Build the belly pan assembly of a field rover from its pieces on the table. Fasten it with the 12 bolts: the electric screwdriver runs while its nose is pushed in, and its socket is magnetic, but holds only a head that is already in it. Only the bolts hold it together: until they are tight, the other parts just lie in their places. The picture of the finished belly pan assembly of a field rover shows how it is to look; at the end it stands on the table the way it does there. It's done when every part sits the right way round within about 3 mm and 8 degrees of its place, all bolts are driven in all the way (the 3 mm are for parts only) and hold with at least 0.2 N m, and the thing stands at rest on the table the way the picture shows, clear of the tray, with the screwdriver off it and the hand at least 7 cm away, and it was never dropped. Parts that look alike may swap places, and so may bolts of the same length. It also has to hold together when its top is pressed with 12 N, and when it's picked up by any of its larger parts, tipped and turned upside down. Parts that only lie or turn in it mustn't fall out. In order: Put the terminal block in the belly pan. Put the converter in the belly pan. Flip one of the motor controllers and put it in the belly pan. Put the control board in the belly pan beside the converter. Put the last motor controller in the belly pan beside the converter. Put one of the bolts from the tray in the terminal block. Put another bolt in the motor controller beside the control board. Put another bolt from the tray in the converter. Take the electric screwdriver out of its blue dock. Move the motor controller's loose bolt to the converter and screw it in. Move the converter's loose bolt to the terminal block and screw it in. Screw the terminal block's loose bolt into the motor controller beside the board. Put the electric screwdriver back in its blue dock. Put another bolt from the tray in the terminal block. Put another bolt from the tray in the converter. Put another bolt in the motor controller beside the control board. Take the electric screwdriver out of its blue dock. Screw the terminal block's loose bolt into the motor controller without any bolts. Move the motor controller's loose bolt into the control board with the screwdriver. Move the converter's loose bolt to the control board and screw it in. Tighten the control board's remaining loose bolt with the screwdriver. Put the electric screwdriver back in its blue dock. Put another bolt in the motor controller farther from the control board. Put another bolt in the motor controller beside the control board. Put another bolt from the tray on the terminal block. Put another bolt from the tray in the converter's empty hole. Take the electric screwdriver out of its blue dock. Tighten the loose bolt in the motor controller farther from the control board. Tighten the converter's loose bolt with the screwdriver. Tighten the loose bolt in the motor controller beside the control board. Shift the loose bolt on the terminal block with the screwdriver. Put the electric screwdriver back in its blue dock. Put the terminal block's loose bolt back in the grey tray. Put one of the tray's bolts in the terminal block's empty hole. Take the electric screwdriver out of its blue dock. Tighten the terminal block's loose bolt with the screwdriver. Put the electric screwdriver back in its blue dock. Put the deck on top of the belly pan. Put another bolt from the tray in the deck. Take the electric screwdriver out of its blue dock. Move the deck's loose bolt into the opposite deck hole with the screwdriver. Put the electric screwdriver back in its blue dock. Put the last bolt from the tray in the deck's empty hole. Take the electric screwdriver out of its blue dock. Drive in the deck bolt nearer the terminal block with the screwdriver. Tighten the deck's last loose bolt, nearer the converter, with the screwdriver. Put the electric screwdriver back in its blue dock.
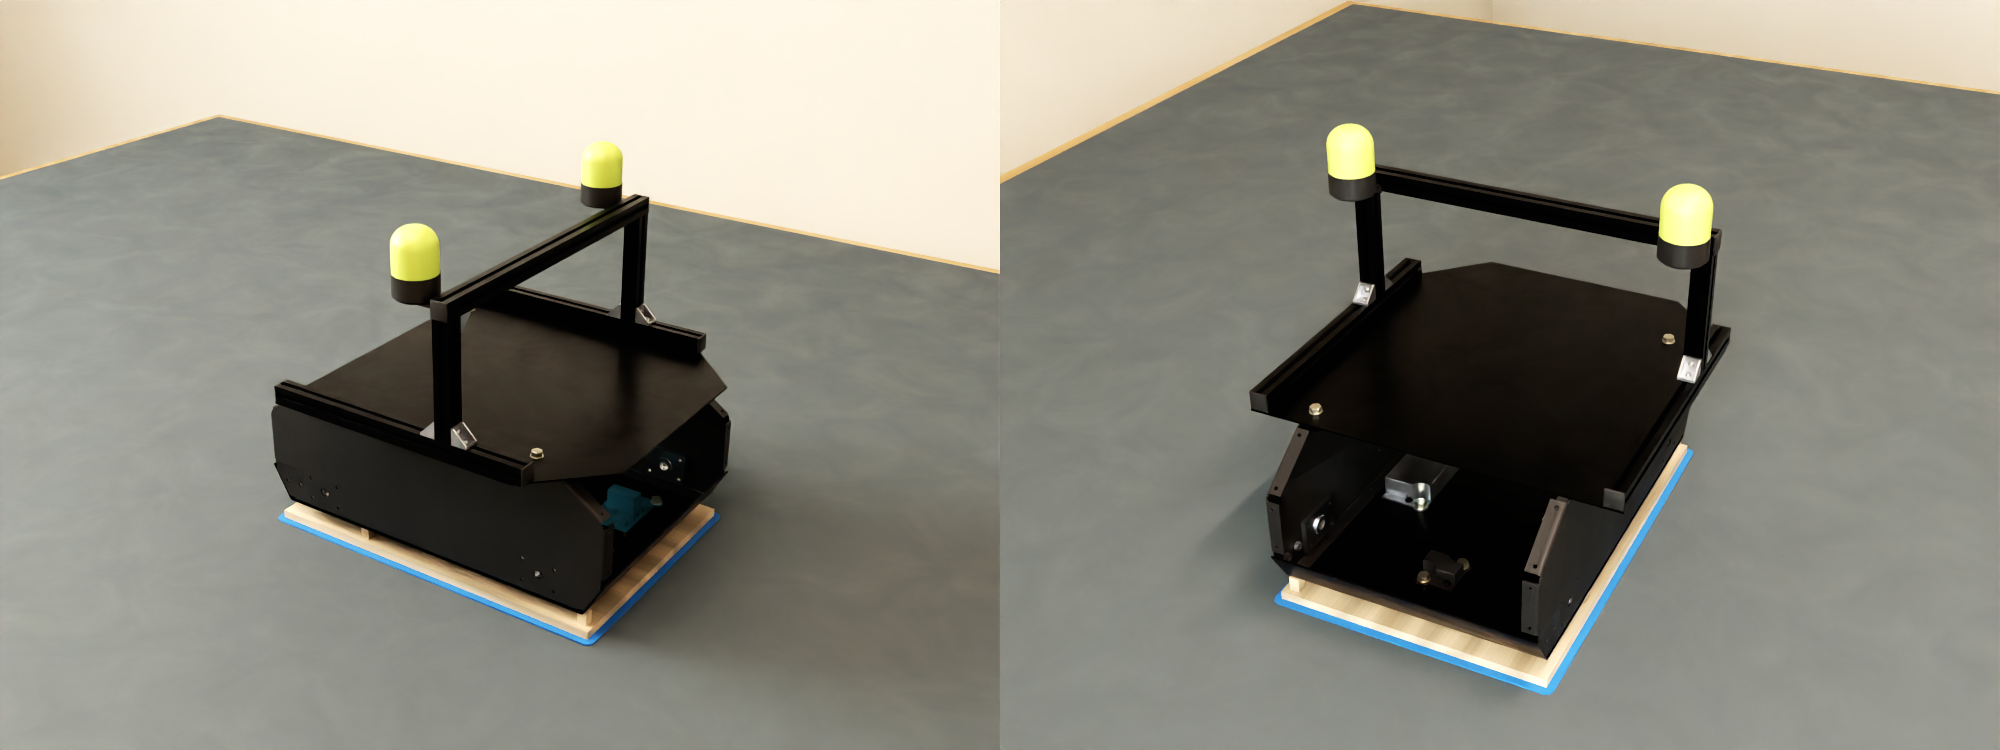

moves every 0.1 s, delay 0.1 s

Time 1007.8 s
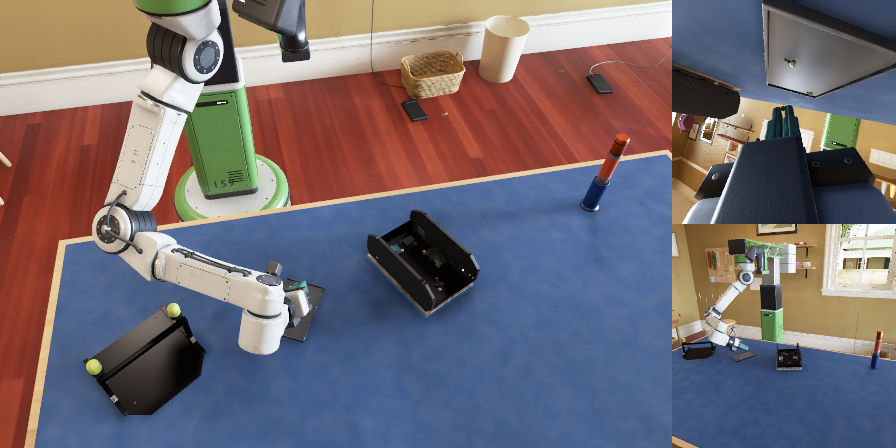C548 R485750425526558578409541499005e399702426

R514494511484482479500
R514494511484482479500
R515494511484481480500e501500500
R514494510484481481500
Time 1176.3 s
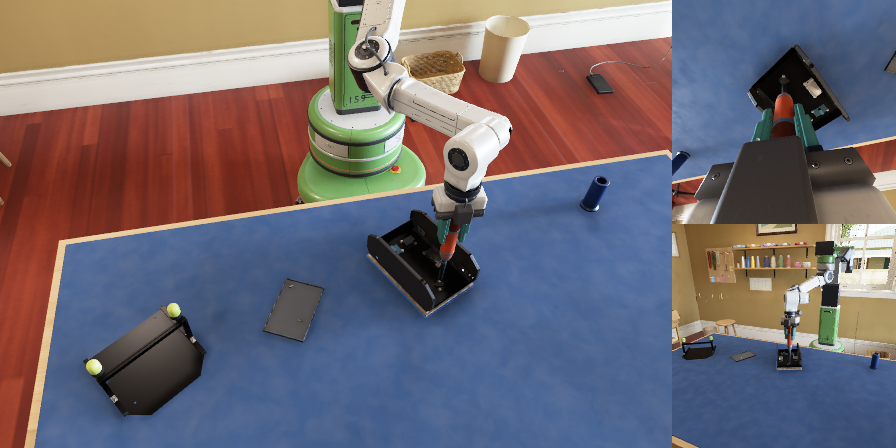C548 R564718434500600496401500490030e524664512

R501495495
R500496497
hold
hold
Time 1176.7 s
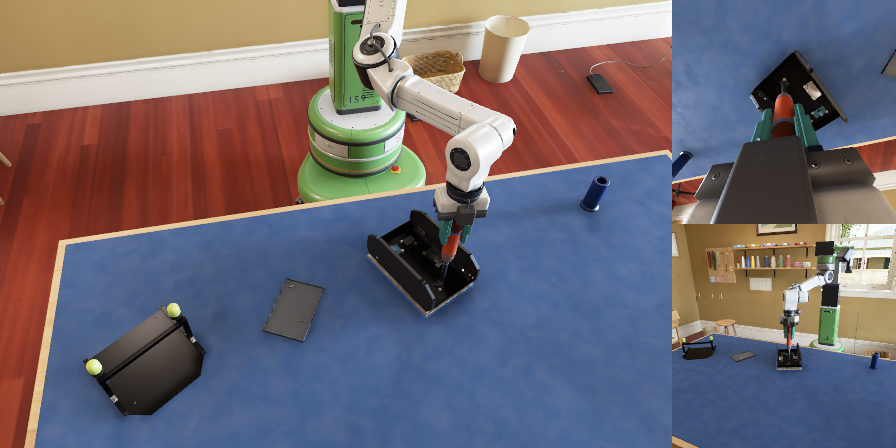C548 R564716432500600496401500490030e526661511

hold
hold
R500499501
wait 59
R500497500
R500486500
R501472500
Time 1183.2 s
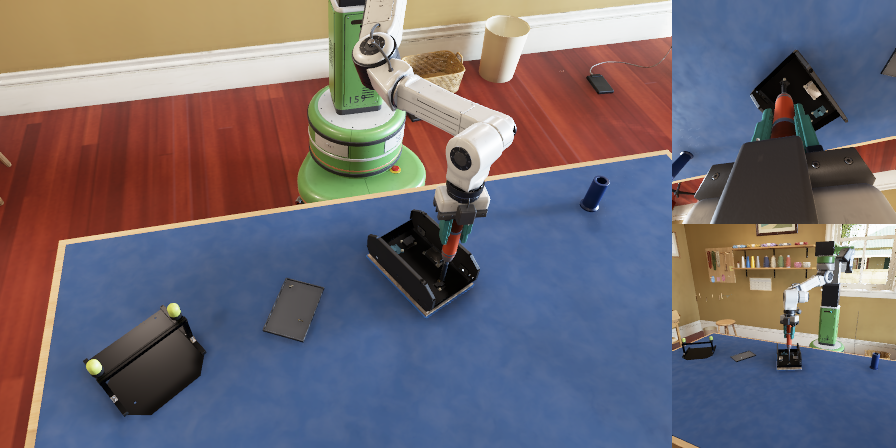C548 R564715432500600496401500490030e526661511

R508462504500498500500
R519460511500495500500e498483497
R530468519500493500500
R537478524501492500500
